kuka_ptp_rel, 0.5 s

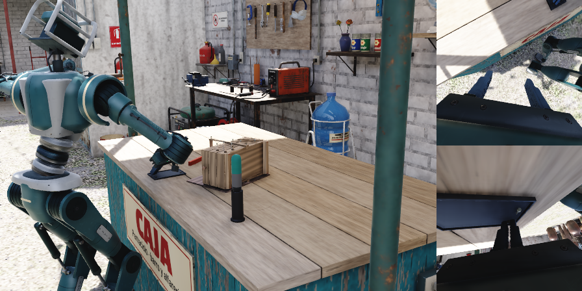R joints 22 55 -49 112 -95 54 127, 363 -132 20, 4 68 -73, -100 7 0, 6. L joints 104 82 -88 114 -70 87 -36, 391 324 273, 11 -32 -94, -94 -34 0, 69. Torso joints 367. Base. Camera -1024 -1475 599, 79 56 -24, 57 -82 -3

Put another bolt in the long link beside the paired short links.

R: PTP_REL {A1 8.85, A2 5.63, A3 3.15, A4 6.54, A5 4.09, A6 12.71, A7 5.93}
R: GRIP(0.0)
